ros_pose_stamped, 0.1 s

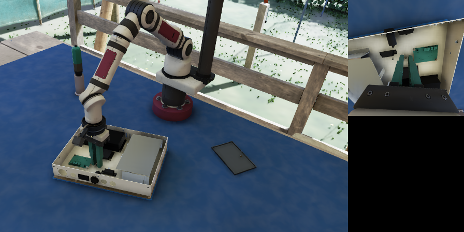R 448 -3 30, 0 0 -100, 11 -99 0, 12. Camera 969 546 768, -71 -39 -58, -54 84 9
pose: {position: {x: 0.4479, y: -0.0034, z: 0.0300}, orientation: {x: -0.998, y: -0.057, z: 0.002, w: 0.000}}
gripper: {position: 0.0117}

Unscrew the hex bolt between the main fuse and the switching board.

pose: {position: {x: 0.4481, y: -0.0034, z: 0.0300}, orientation: {x: -0.998, y: -0.057, z: 0.003, w: 0.000}}
